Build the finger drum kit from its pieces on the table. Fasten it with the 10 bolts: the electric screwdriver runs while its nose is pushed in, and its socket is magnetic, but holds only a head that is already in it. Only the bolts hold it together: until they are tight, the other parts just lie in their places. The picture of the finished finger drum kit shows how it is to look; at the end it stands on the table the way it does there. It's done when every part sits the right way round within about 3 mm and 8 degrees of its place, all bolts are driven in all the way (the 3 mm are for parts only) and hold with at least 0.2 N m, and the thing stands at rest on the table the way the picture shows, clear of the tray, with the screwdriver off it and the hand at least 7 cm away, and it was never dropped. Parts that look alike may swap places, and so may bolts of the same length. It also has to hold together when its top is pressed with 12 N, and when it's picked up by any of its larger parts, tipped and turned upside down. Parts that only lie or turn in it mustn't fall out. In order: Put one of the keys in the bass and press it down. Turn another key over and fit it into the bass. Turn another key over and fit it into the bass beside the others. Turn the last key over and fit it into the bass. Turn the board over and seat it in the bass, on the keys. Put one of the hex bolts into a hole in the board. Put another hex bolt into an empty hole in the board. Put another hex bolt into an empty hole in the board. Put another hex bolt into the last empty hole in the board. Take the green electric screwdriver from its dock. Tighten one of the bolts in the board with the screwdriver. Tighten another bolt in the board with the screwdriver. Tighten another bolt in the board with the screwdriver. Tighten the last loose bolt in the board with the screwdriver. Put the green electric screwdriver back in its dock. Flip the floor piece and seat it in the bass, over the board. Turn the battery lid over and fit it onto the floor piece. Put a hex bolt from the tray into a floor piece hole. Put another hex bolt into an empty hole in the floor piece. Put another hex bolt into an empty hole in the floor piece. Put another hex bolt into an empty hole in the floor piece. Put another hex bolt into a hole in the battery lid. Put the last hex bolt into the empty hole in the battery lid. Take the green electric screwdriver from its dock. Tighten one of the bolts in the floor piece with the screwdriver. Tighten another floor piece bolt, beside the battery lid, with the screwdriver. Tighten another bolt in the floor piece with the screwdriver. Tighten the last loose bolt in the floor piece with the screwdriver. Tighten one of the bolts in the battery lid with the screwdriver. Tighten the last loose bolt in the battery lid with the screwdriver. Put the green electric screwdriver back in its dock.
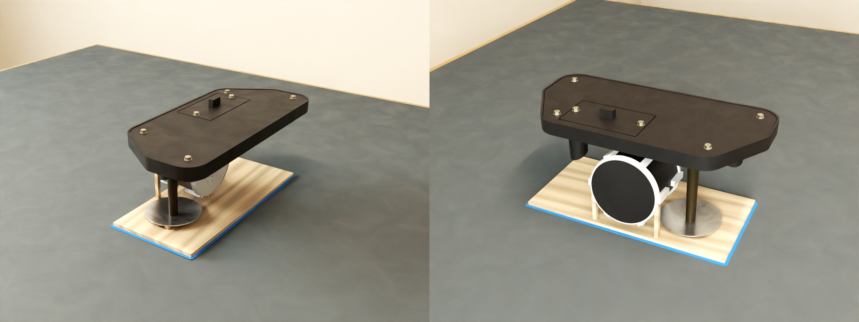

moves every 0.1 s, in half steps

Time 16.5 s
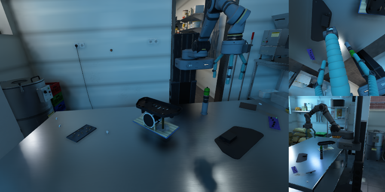C522 R607554429500600500400500497128e606456483

hold
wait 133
B500498500
B500492500
B500484500
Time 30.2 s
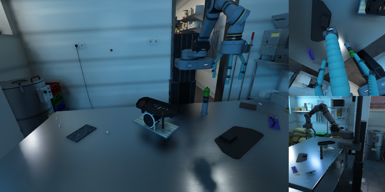C522 R605554429500600500400500497128e604456483

B500476500
B500468500
B499462500
B499455501
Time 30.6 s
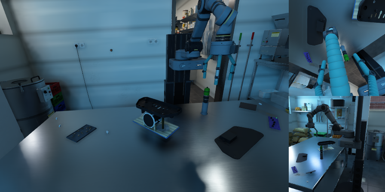C522 R590554429500600500400500497128e591456483

B500450501
B500445500
B499440500
B499436500
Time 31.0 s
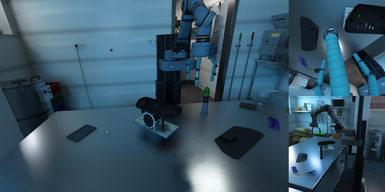C522 R565554428500600500400500496128e567456482

B500433500
B500431501
B499430501
B499430500
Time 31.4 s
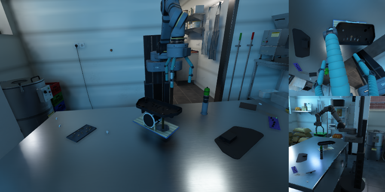C522 R534554427500600500400500496128e537456481

B499430500
B499432501
B500434501
B499438500
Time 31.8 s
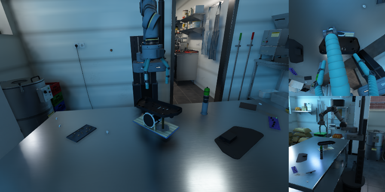C522 R505554427500600500400500496128e507455480

B499442500
B500447500
B499452500
B499459500
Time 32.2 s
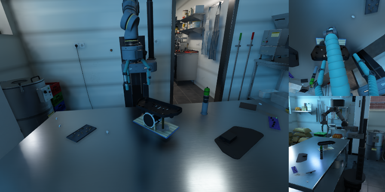C522 R482554426500600500400500496128e483455480

B500465501
B500472501
B500480500
B500487500
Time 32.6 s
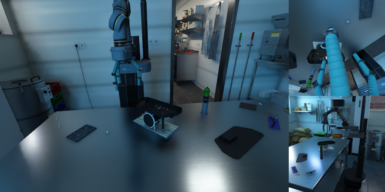C522 R471554426500600500400500496128e470456479

hold
hold
hold
hold
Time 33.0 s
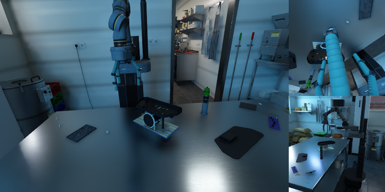C522 R471554426500600500400500496128e469456479

hold
hold
hold
hold
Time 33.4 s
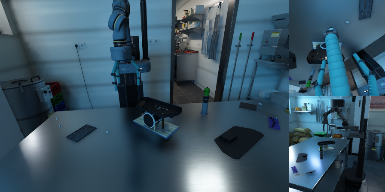C522 R471554426500600500400500496128e469456479

hold
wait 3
R500500500500500500460
R492504500500496500460
R482512500500492500460
